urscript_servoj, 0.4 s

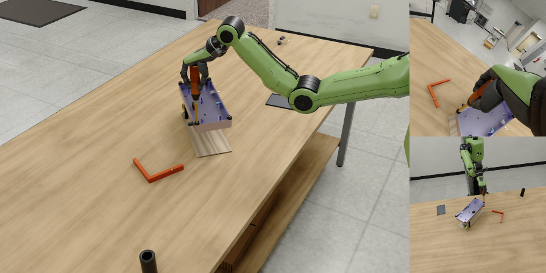R joints 61 8 73 -94 9, 718 -242 292, 6 2 -100, 97 -24 5, 19, tips 15 31 124, 24 62 125, 7 67 125, -10 43 56. Torso joints 663. Base. Camera 384 894 937, 21 -79 -58, -97 -24 -4
servoj([1.0561, 0.1438, 1.2699, -1.6351, 0.1559])
rq_move(204)
set_thumb([0.015, 0.031, 0.124])
set_index([0.024, 0.062, 0.125])
set_middle([0.007, 0.067, 0.125])
set_ring([-0.010, 0.043, 0.056])
set_torso([0.663])
set_base([0.000, 0.000, 0.0000])

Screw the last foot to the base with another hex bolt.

servoj([1.0484, 0.1451, 1.2632, -1.6243, 0.1562])
rq_move(242)
set_thumb([0.017, 0.059, 0.112])
set_index([0.022, 0.053, 0.122])
set_middle([0.006, 0.049, 0.117])
set_base([0.000, 0.000, 0.0001])
